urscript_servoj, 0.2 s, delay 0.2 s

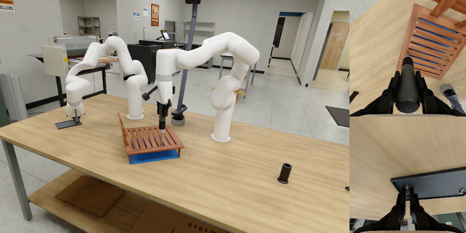R joints 86 -27 -119 136 -62 54 -37, 364 -602 32, -24 -29 -93, 78 -63 0, 8. L joints -71 16 108 114 -16 72 12, 458 103 274, 1 -1 -100, -50 -87 0, 32. Camera 1315 540 646, -85 -37 -38, -42 91 5
servoj([1.5076, -0.4725, -2.0757, 2.3685, -1.0866, 0.9342, -0.6459]) # right
rq_move(232) # right
servoj([-1.2462, 0.2777, 1.8868, 1.9823, -0.2780, 1.2511, 0.2168]) # left
rq_move(165) # left

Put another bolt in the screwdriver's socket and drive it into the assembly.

servoj([1.5087, -0.4746, -2.0780, 2.3693, -1.0893, 0.9335, -0.6438]) # right
rq_move(229) # right
servoj([-1.2722, 0.2993, 1.9260, 1.9994, -0.3042, 1.2494, 0.2405]) # left
rq_move(255) # left
